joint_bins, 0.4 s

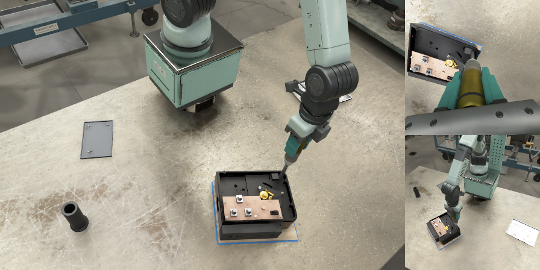R joints -17 34 -18 108 17 40 -12, 468 -4 220, 2 2 -100, 0 100 2, 34. Camera 662 -489 829, -46 40 -80, 57 82 8

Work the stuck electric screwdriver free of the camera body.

141 132 134 119 135 140 118 64
